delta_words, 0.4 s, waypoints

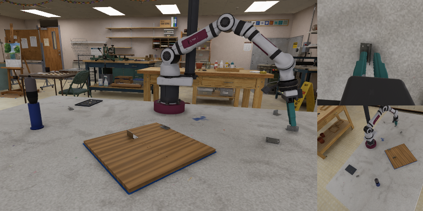R 547 257 739, 24 97 -10, -34 -1 -94, 12. Camera 295, 0 26 97, 100 -2 0

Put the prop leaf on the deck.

R right 1 down 15 near 2
